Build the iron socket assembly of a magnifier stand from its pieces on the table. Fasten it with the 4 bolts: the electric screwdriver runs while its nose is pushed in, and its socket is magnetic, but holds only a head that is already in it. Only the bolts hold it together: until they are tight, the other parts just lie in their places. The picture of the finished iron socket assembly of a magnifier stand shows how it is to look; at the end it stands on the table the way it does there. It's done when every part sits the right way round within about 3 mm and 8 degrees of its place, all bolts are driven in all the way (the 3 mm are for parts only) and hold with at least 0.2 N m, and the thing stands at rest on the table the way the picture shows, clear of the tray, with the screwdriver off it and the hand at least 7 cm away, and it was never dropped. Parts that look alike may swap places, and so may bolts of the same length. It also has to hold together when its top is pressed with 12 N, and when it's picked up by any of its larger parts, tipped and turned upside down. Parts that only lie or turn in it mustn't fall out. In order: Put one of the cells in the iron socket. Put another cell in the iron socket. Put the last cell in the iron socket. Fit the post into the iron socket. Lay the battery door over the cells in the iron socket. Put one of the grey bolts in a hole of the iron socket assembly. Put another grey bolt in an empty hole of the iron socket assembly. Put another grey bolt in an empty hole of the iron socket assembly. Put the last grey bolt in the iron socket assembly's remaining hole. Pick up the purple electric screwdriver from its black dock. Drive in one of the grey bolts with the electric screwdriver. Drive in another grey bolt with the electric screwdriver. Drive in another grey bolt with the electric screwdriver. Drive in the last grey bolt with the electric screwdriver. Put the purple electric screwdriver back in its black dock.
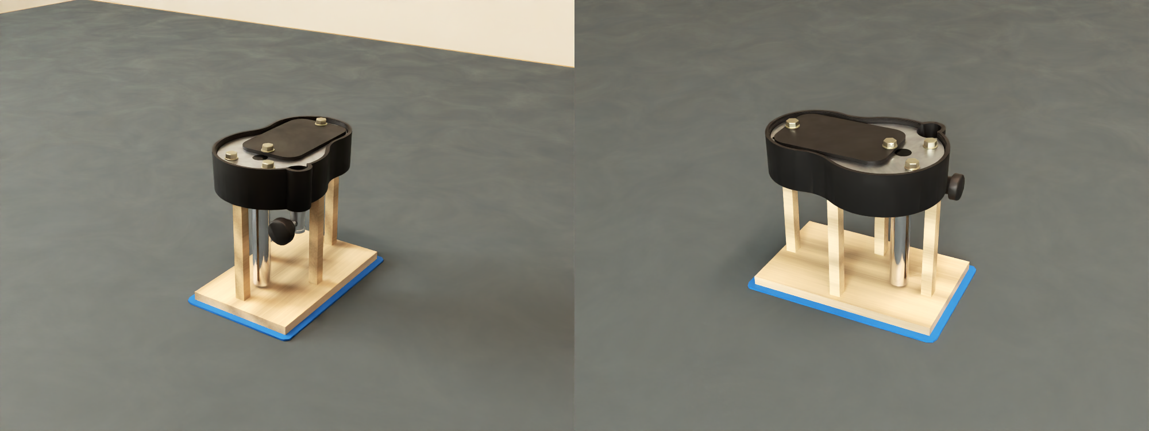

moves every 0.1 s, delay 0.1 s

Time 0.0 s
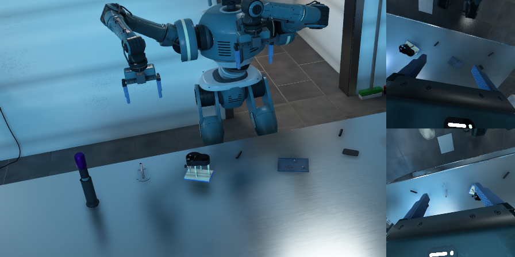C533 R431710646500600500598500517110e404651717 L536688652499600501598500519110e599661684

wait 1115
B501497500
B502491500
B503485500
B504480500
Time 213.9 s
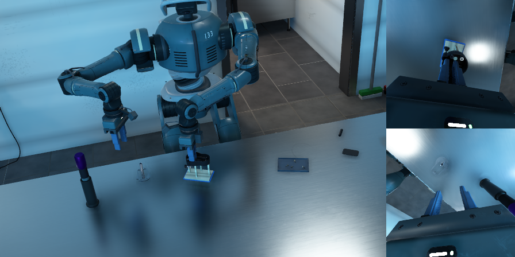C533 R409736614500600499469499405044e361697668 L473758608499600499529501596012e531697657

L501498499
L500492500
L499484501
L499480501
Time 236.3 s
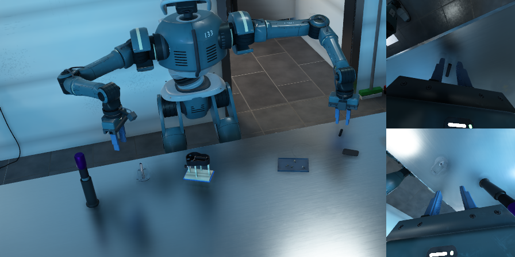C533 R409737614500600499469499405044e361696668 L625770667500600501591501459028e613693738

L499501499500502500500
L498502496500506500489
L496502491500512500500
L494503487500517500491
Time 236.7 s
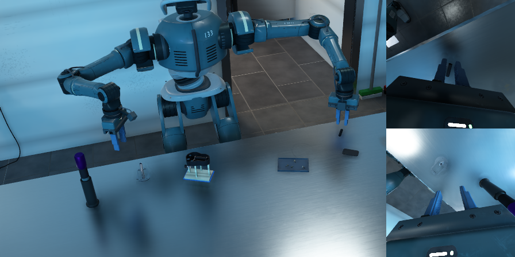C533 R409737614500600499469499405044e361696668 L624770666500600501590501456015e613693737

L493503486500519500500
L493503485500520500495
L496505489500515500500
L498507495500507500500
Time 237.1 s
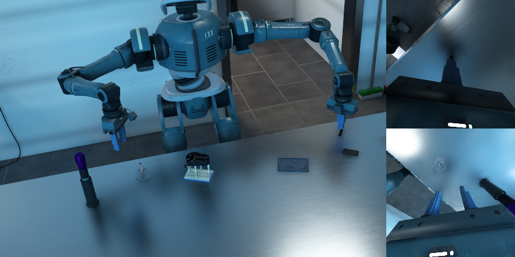C533 R409737614500600499469499405044e361696668 L622771661500600501574501433000e613694731

L499507499500503500500
L500506499
L500504499
hold
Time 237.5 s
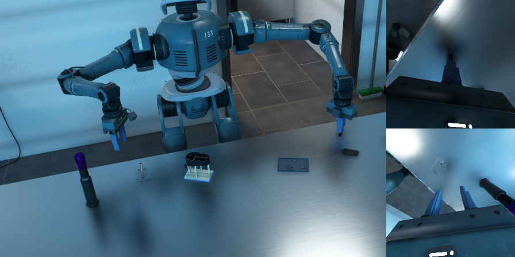C533 R409737614500600499469499405044e361696668 L621774659500600501569501428000e613695729

hold
hold
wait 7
L500502500
L502502499
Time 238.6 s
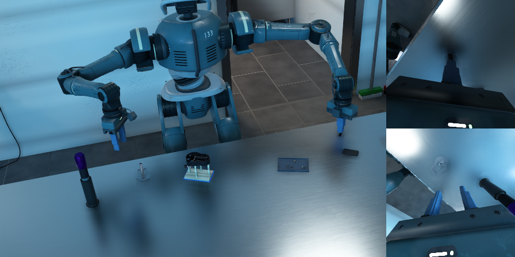C533 R409737614500600499469499405044e361696668 L621774659500600501569501428000e613695729

L503502499
L502502499
hold
hold
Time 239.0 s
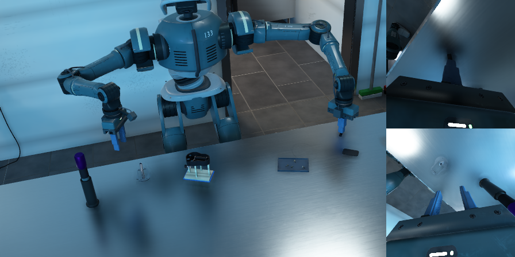C533 R409737614500600499469499405044e361696668 L622774659500600501569501428000e613695729

hold
L500499500500499500500
L501496501500498500500
L502494504500492500500
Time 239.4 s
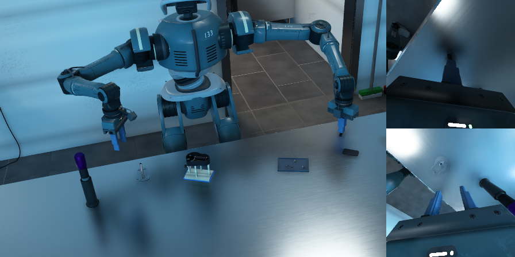C533 R409737614500600499469499405044e361696668 L622774659500600501569501428000e613695729

L503494508500484500500
L505495510500480500500
L506495511500479500528
L504496509500483501500
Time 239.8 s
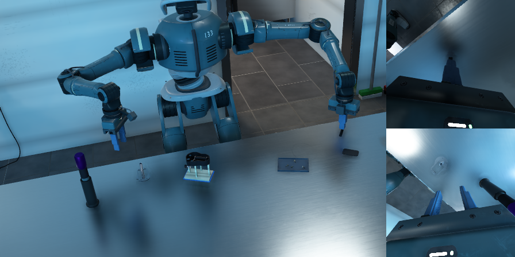C533 R409737614500600499469499405044e361696668 L624771662500600501584501446000e613694732

L502497506500489501500
L501499503500495500500
L500500501
hold
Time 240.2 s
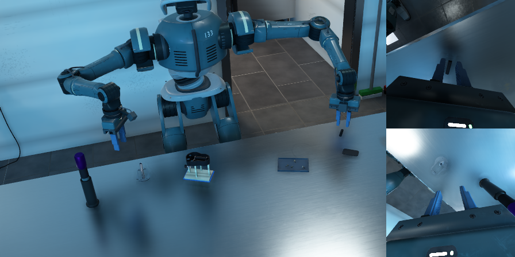C533 R409737614500600499469499405044e361696668 L625770664499600501591501459028e613694735

hold
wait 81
L499500499501500500503
L497501495503500499500
L495502489505500497493
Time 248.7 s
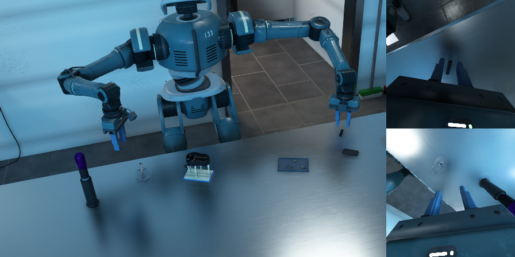C533 R409737614500600499469499405044e361696668 L624770664499600502591502459031e613694735

L492504482508500496500
L490507479510499495500
L492511484507499497500
L497512493503500498500
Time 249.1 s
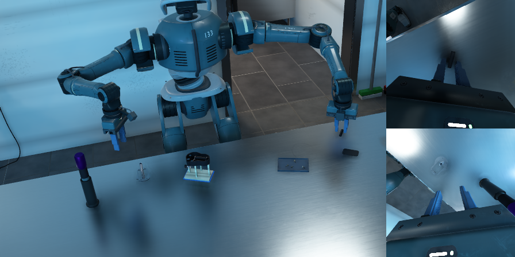C533 R409737613500600499469499405044e361696668 L621773656505599514591501460022e612697722

L500510498
L500507499
hold
hold
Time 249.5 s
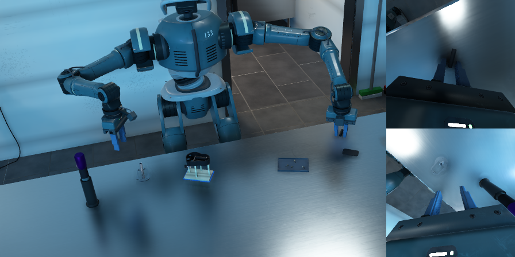C533 R409737614500600499469499405044e361696668 L621776655506599516591501460022e611699718

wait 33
L500502500500500500477
hold
hold
hold
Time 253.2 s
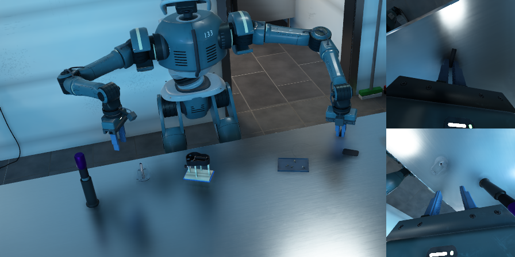C533 R409737614500600499469499405044e361696668 L620776655506599516591501460010e611699718

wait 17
L500501500
L501497500
L501489500e501493501
L500476500
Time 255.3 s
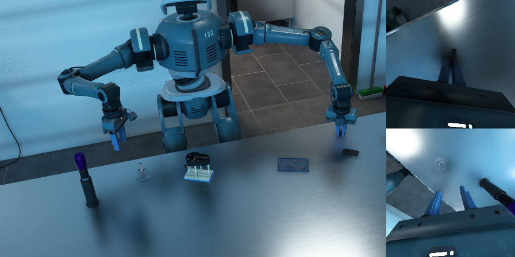C533 R409737613500600499469499405044e361696668 L621775655506599516591501460009e611698718

L498467499500502501500
L493465498501507502500
L484468496501515502500
L470480491501528504500
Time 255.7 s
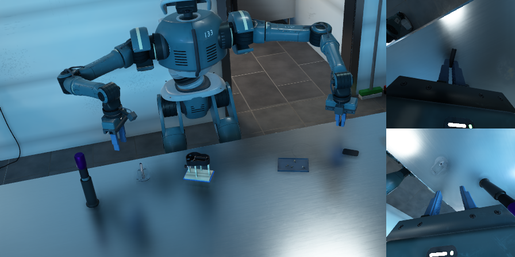C533 R409737614500600499469499405044e361696668 L618762654506599515588502453009e612694720

L460491486502539506500
L454497484502543506500
L452498484501544506500
L452498485501544506500e494499479
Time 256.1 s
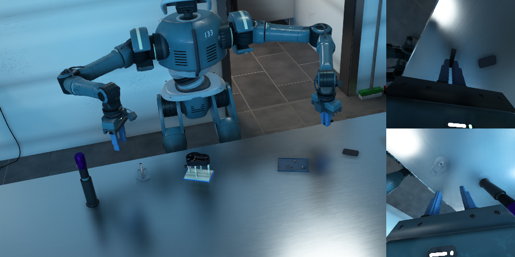C533 R409737613500600499469499405044e361696668 L601757649507599514547509412009e611694716

L453497485501543506500
L453496485501543506500
L453496486501544506500
L454496485501544505500
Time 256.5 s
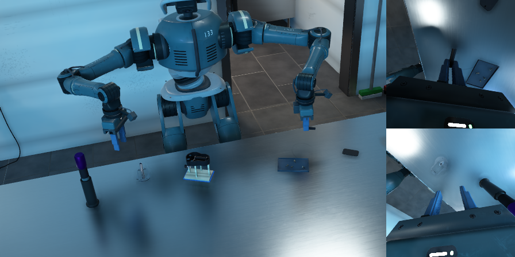C533 R409737614500600499469499405044e361696668 L581756642506599511482512402009e608694706

L454496485500543505500e486498472
L453497484500544505500
R500500500 L453497483500544505500
L454497484500544504500
